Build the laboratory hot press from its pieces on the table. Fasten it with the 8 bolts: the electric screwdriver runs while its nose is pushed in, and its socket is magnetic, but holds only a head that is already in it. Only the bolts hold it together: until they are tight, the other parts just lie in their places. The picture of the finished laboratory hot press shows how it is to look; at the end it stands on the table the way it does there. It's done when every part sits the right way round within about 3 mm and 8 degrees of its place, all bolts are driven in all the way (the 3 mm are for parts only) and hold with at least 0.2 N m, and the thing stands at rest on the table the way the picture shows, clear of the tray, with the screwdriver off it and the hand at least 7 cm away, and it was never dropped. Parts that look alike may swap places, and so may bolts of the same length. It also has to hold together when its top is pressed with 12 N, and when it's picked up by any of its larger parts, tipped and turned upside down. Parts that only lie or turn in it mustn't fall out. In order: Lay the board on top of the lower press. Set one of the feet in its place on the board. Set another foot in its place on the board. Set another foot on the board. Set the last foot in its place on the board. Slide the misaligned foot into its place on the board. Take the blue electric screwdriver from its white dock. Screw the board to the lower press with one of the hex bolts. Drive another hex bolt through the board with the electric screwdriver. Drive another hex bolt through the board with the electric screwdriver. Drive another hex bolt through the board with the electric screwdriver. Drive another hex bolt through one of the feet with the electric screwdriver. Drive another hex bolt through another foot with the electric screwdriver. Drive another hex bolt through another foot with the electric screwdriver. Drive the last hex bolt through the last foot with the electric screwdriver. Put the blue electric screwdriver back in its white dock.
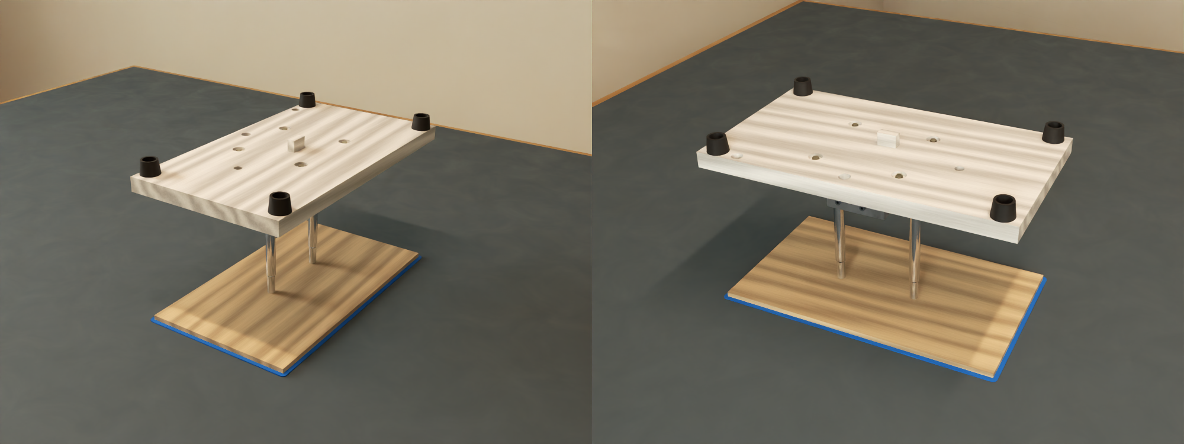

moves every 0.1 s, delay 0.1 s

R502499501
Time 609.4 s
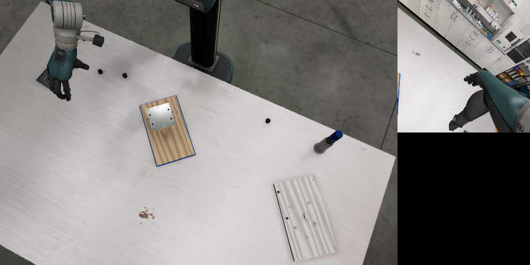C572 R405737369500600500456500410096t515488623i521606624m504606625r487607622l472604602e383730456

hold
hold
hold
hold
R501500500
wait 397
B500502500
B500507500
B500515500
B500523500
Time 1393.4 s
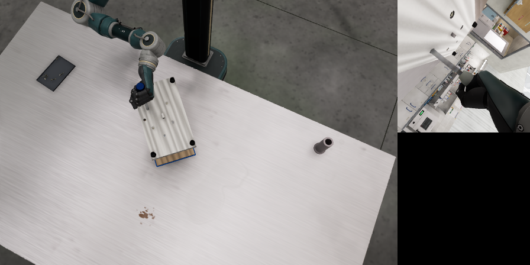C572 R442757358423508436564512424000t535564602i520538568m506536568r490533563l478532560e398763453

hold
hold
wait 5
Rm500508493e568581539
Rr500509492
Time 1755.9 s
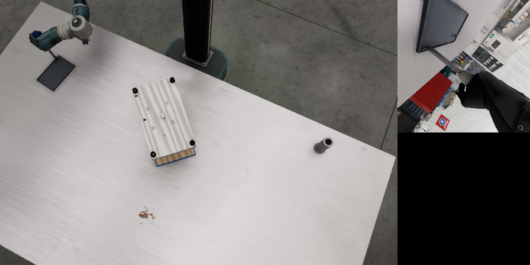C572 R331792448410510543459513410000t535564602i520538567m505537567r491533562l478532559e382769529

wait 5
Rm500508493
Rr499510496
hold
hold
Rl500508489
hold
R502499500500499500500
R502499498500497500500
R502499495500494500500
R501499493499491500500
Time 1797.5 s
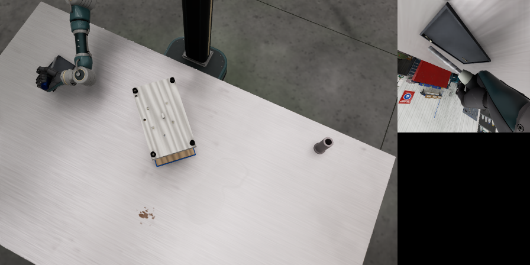C572 R335799412411461523456587476000t535564602i520538567m506537567r491533561l478532559e385771480

hold
hold
hold
hold
hold
hold
hold
hold
hold
hold
Rl501508490
hold
hold
hold
hold
hold
hold
hold
hold
hold
hold
Rl500508490
hold
hold
Rr498510497
hold
hold
Rl500508489
hold
hold
hold
Rr499510497
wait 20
Rl501508488
hold
hold
hold
hold
Rl500508489
Ri501506490
hold
Rm499508493
hold
hold
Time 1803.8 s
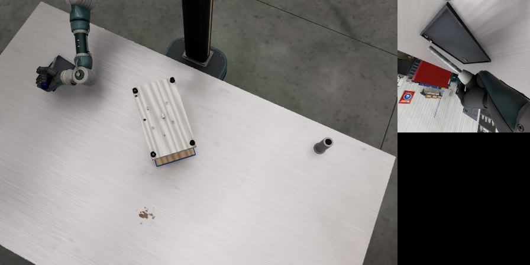C572 R335799412411461523456587476000t535564602i520538567m505537567r490533561l478532559e385772480

hold
hold
Rm500508494
hold
hold
Ri500506490
hold
hold
hold
hold
hold
hold
hold
hold
hold
hold
hold
hold
hold
hold
hold
hold
hold
hold
hold
Ri500506489
hold
hold
Rr499510496l501508490
hold
hold
hold
hold
Rl500508490
hold
hold
hold
hold
Rr498510497
hold
hold
hold
hold
Rr499510497l500508489
hold
hold
hold
hold
hold
Rm500508494
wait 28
Rl501508488
hold
hold
hold
hold
hold
Rl500508489
hold
R497498498501500498500
R490498495503501494500
R483498490505501490500
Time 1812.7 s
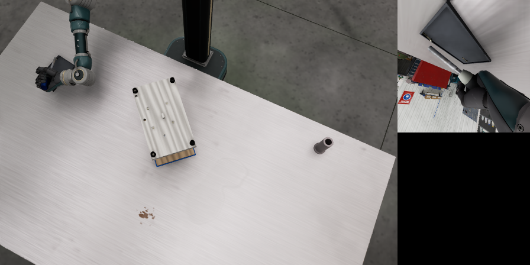C572 R333799411410464523459589478000t535564602i520538567m506537567r491533561l478532559e385771479

R478500486506501485500
R473505482505501479500
R468511479504501473500
R469514475499499469500
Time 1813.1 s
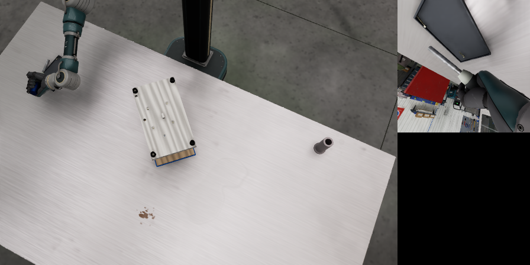C572 R321803404403488523484598486000t535564602i520538567m506537567r491533561l478532559e386766470

R474515471493498466500
R483512471488497469500
R491508474485497475500
R498504481486498483500
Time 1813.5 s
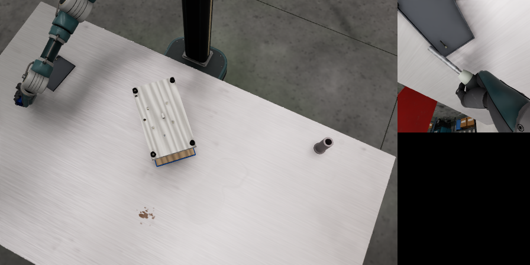C572 R312811392407531518525593473000t535564602i520538567m506537567r491533561l478532559e389755456

R501501487489499489500
R502500493494499494500
hold
R503498501499500499500
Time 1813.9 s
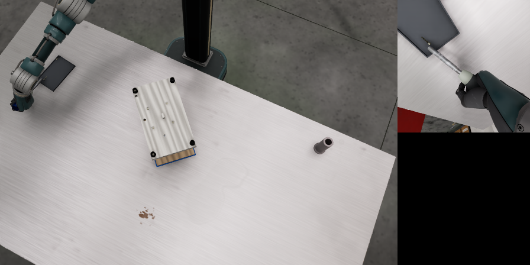C572 R312812387410541514534587464000t535564602i520538567m506537567r491533561l478532559e390751452

Rl501508490
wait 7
Rl500508490
Rm499508495
hold
hold
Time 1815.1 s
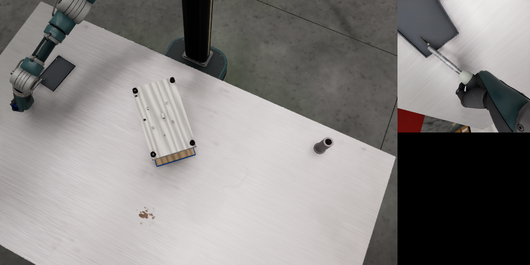C572 R312812387410542514535586463000t535564602i520539567m505537567r491533561l478532559e390752453

hold
Rm500508494
hold
Rr498510497
Rl500508489
hold
hold
hold
hold
Rr499510497
hold
Rm500508494
hold
hold
hold
hold
hold
hold
hold
hold
hold
hold
Rl501508489
hold
hold
hold
hold
hold
hold
Rl500508489
hold
hold
hold
hold
hold
hold
Rm500508493
hold
hold
hold
hold
hold
hold
hold
hold
hold
Rm499508494
Rr499510497
hold
Rm500508494
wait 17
Ri500505490
hold
hold
hold
hold
hold
hold
hold
Rr498510497l500508488
hold
hold
hold
hold
Rl501508489
hold
hold
hold
hold
hold
hold
hold
Rr499510497
hold
hold
hold
Rl500508489
hold
hold
hold
hold
hold
Rm500508495
hold
R504496501i501505490
R510492499499500501500
R517487498497501502500
